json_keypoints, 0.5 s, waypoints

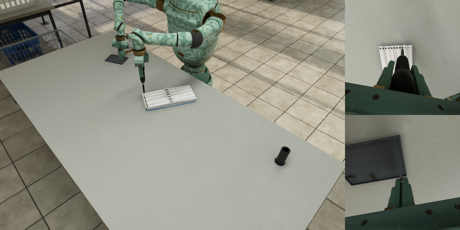R 501 -273 51, 24 14 -96, -49 87 1, 2. L 638 173 199, 1 1 -100, -69 -72 -1, 34. Base. Camera 1276 1114 965, -48 -53 -70, -73 68 -1
{"right": {"points": [472.5, -290.6, 166.1, 506.7, -282.9, 50.8, 496.0, -263.8, 51.0]}, "left": {"points": [637.4, 172.1, 318.9, 619.6, 153.4, 198.6, 657.1, 192.8, 199.2]}, "base": [0.0, 0.0, 0.000]}

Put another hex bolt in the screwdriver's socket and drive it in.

{"right": {"points": [525.4, -211.6, 181.3, 516.1, -219.3, 61.5, 516.2, -199.3, 61.8]}, "left": {"points": [637.6, 172.5, 319.4, 623.2, 157.3, 199.2, 653.8, 189.5, 199.6]}, "base": [0.0, -0.1, 0.000]}
